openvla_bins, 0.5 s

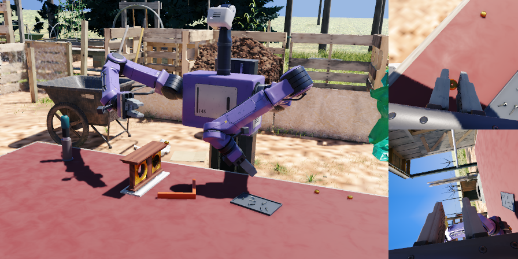R -198 -70 1369, 62 23 -75, -2 96 27, 30. L 214 154 1425, 69 68 26, 8 28 -96, 17. Base. Camera 593, 2 -96 -27

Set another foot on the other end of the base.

128 128 128 128 128 128 80 84 117 116 130 59 107 33 128 128 128
